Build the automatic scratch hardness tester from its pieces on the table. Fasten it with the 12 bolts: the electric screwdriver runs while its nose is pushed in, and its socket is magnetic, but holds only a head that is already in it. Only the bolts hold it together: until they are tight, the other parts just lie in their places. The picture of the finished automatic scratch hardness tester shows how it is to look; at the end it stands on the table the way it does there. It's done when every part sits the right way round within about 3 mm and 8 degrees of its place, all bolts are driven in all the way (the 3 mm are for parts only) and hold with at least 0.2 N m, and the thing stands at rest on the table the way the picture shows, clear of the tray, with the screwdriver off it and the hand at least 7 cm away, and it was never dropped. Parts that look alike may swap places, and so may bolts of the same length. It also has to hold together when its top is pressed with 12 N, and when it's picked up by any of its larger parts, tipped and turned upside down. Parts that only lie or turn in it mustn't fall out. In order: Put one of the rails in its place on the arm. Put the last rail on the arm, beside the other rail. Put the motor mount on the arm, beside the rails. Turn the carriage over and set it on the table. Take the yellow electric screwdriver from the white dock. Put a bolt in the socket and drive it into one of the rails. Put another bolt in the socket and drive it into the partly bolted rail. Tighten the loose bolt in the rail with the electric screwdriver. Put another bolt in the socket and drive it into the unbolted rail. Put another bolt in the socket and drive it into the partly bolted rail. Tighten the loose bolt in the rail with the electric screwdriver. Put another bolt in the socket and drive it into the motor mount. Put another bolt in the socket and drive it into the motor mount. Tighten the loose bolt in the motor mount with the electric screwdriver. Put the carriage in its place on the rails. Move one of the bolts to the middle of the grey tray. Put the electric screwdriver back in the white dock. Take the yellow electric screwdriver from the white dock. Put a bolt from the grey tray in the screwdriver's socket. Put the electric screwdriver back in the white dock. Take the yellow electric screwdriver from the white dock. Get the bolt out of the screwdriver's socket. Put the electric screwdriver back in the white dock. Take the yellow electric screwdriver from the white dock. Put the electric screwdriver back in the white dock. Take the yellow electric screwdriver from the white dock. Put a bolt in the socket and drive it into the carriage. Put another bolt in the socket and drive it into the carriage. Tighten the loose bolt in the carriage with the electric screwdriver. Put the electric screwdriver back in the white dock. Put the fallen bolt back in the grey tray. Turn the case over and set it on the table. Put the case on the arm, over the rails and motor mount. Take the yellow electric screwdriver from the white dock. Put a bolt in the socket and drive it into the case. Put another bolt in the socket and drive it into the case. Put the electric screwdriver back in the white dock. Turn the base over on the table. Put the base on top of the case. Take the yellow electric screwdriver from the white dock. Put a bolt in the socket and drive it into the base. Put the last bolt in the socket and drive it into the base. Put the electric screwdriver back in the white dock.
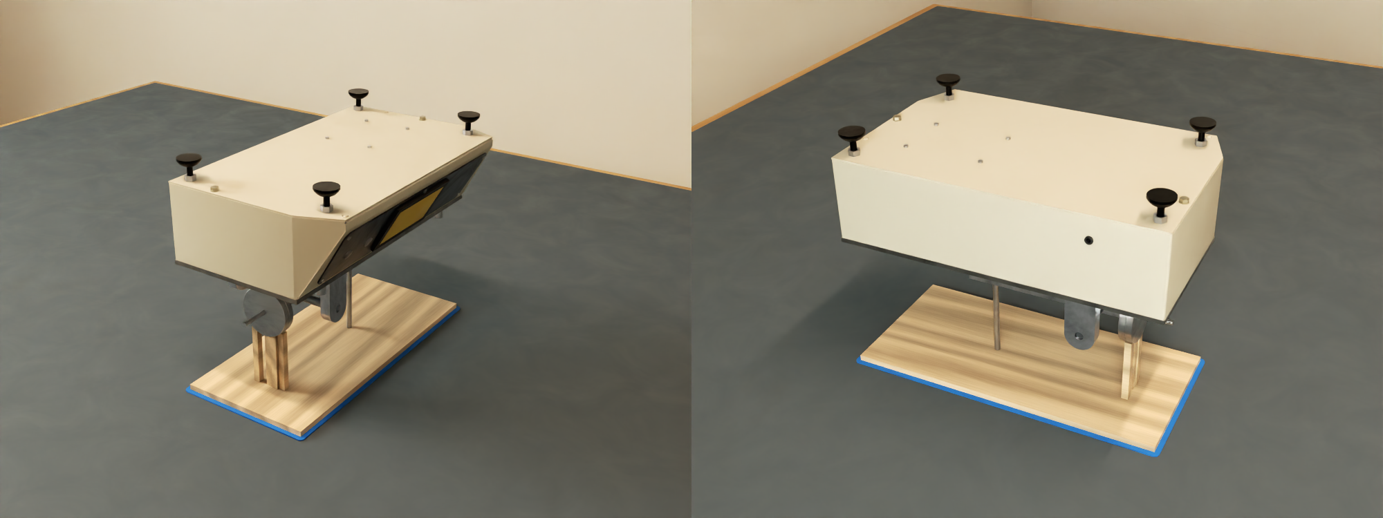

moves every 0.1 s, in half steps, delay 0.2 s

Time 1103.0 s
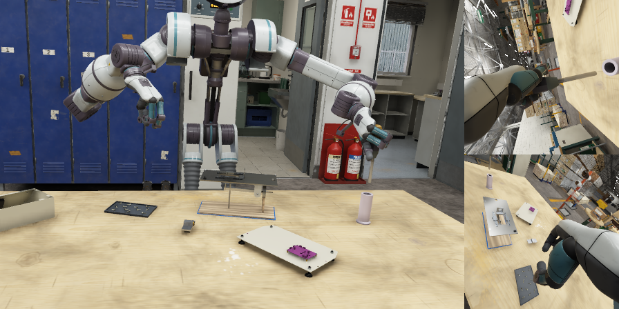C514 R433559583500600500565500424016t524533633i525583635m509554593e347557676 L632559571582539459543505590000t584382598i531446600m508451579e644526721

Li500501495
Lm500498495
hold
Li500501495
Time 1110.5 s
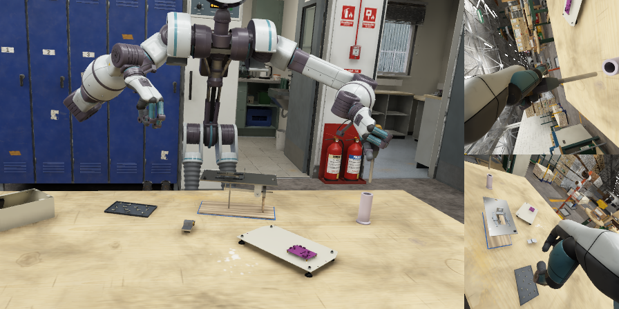C514 R433559583500600500565500424015t524533633i526583635m509554593e347557676 L632559571582539459543505590000t584382598i532449598m508453577e644526721

R494514497500504498500i501495500 L424484491500504502500e488512469
R491520494502506498500t500501500i500495500 L405480486500506502500
R489522494502508498500t500501500i500495500 L398480480500506502500
R487528491500508498500t500502500i500495500 L396482480502506502500e472526444
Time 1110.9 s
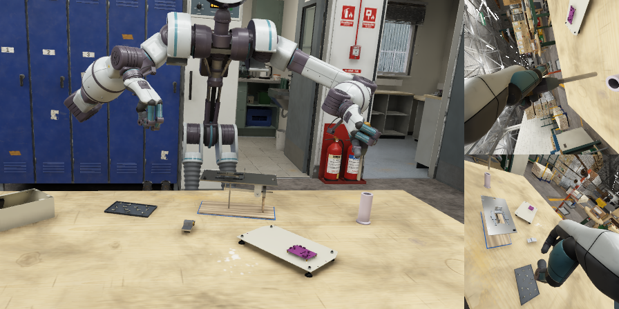C514 R433561583501600500563500423007t524538634i527576636m509554593e346557677 L620557569581540456545506589000t584382598i532449598m508453576e643528717

R485532491500510498500t500504500 L396480482500506500500
R483534491500510498500t499504500 L398480482500506500500
R482534488500512498500t500505500 L398480480500506502500e463522440
R482536488500512498500t500501500 L398478480500506502500
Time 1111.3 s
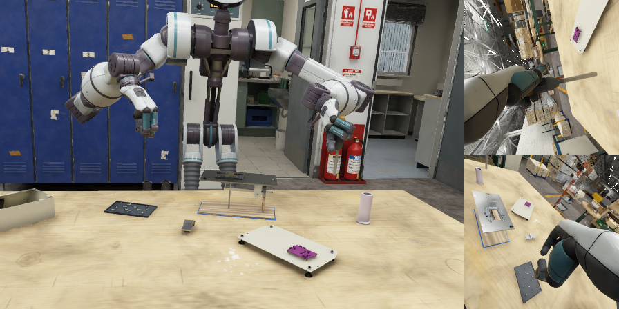C514 R430568581502600502558500419002t524541634i527571636m509554593e346559680 L597553565579540452549506587000t584382598i532449598m508453576e637533706

R482540490500512498500t500501499i500498499m500500499 L398480482500506502500
R482540490500512498500t501503498i501496498m500500496 L399482483502506502500e455518438
R482538490500512498500t501504498i501495498 L403480483500506502500
R482536488500512498500t500502500i500502500m500500501 L403480483500506502500
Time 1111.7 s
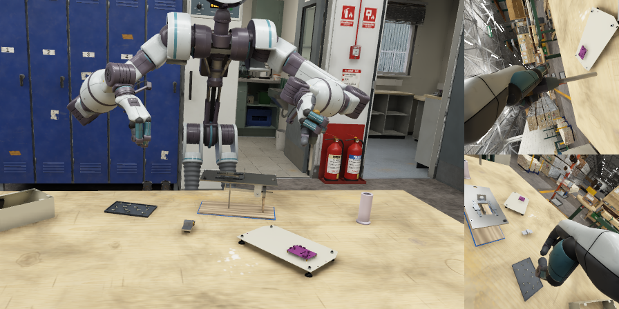C514 R426576579504600502551500414000t524543633i527570635m509554593e347562684 L576549561576540449553507584000t584382598i532449598m508453576e628539693

R482540490500510500500i499503501e509520518 L401482485500506502500e447514439
R482538490500510500500 L398478482500506500500
R482538490500512498500 L396478480500506500500m500498495
R482538490500512498500 L398478480500506502500e437506437
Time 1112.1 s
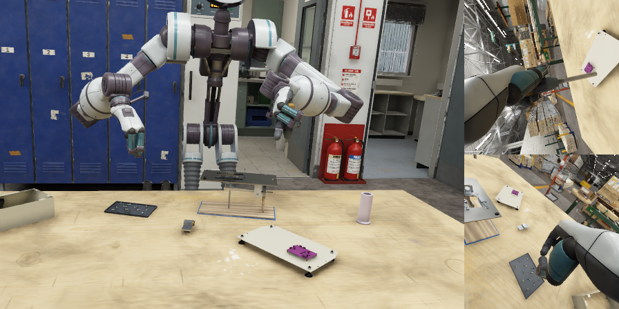C514 R422584576505600503544500410000t524546633i527570635m509554592e348565688 L555545557574540445557508582000t584382598i532449598m508453576e618542681

R483536491500512498500 L399480483500506502500
R483536491500512498500 L399478483500506502500i500501494
R481538492500512498500 L398480482502506502500e429500444
R481536492498512498500 L396476482502508502500
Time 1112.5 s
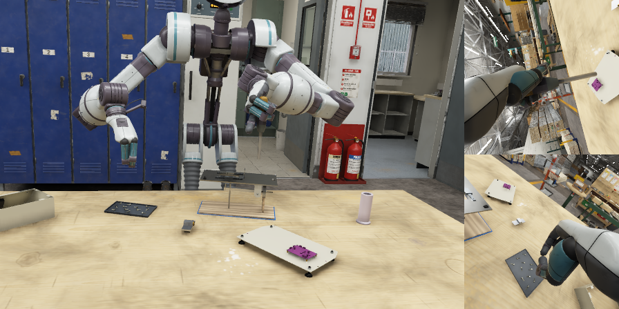C514 R419592574507600503536500407000t524546633i527570635m509554593e350568691 L533541552571540442560508580000t584382598i532449598m508453576e605544667

R482536490498512498500 L398476480500508502500
R481540492500512498500 L398480482500506502500i500500494e426494451
R482538490500512498500 L399478485500506502500
R483536491500512498500 L397476484500506502500
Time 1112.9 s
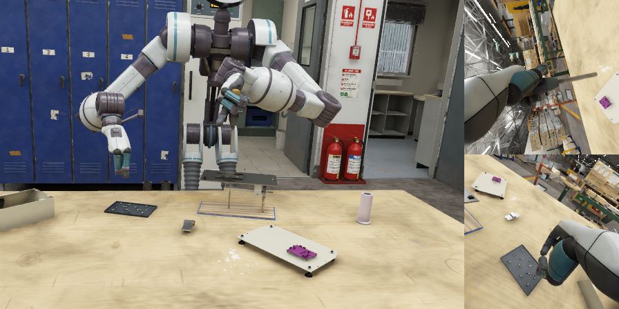C514 R415600572509600503527500404000t524546633i527570635m509554593e352571695 L511537548568541439564508577000t584382598i531450598m508454575e589544656

R485534491500510498500 L395484484500508502500m500498495e422490458
R487528491498508498500 L397482484500508502500
R487524493498508500500 L401480487500508502500
R491520496500508500500 L405482488500506502500i500500494
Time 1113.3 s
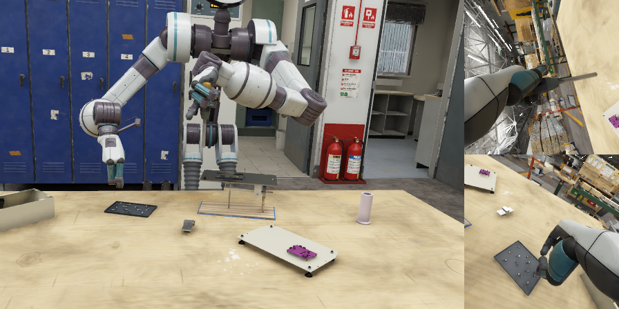C514 R411607570511599503520501402000t524546633i527570635m509554593e354574697 L490533544565540436567509574000t584382598i531450597m508454575e572542646

R493516497500506498500 L409484488500506502500e430480474
R493512495 L429486490500506502500
R494508497498502500500 L452490493
R498504500 L478496496502504502500
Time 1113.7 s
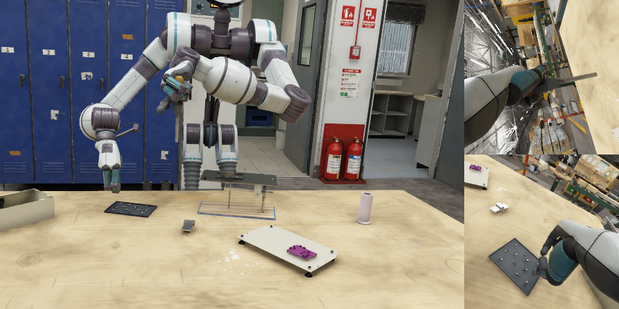C514 R409611569512599502515500401000t524546633i527570635m509554593e355576698 L469529541563540433570509571000t584382598i531450597m508454575e556539639

hold
L502496500
hold
hold
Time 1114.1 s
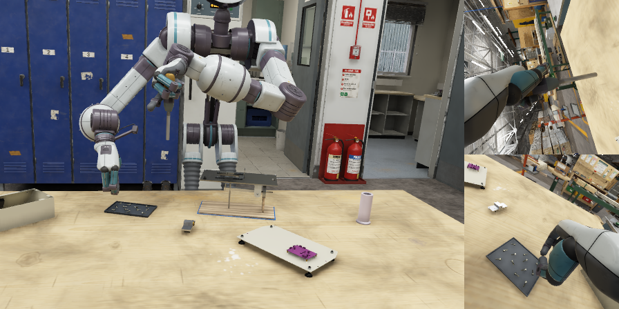C514 R409612569512599501514500401000t524546633i527570635m509554593e356576699 L465528540561541432571510570000t584382598i531450597m508454575e551537638

hold
hold
hold
hold
hold
